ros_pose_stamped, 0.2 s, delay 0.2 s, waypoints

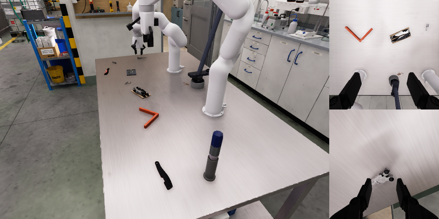R 288 -721 69, 1 0 -100, 82 -57 1, 51. L 379 97 373, 0 0 -100, 0 -100 0, 89. Camera 621 1123 645, -26 -79 -56, -95 31 0
right_pose: {position: {x: 0.2876, y: -0.7211, z: 0.0687}, orientation: {x: 0.886, y: 0.463, z: 0.002, w: 0.002}}
right_gripper: {position: 0.0514}
left_pose: {position: {x: 0.3795, y: 0.0971, z: 0.3733}, orientation: {x: -1.000, y: 0.000, z: 0.000, w: 0.000}}
left_gripper: {position: 0.0890}

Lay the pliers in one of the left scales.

right_pose: {position: {x: 0.2996, y: -0.7280, z: 0.0591}, orientation: {x: 0.994, y: 0.108, z: 0.002, w: 0.002}}
right_gripper: {position: 0.0509}
left_pose: {position: {x: 0.3795, y: 0.0971, z: 0.3734}, orientation: {x: -1.000, y: 0.000, z: 0.001, w: 0.000}}
